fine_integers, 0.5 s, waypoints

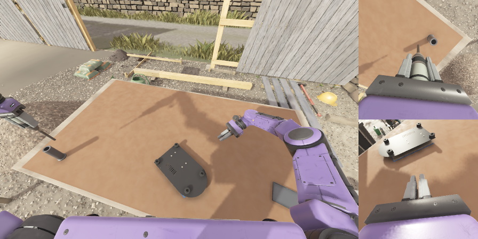R 521 -242 81, -36 76 -53, 90 43 0, 10. L 438 667 303, 0 -6 -100, -11 99 -6, 34. Base. Camera 127 2 728, 64 1 -77, 2 -100 0
52074,-24199,8136,-11752,-18681,-6525,1000,43794,66701,30252,1666,-31315,960,3420,0,0,0

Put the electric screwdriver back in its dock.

52050,-24251,8137,-11629,-18704,-6536,1000,41027,72902,27420,1574,-31357,-36,994,18,0,-9
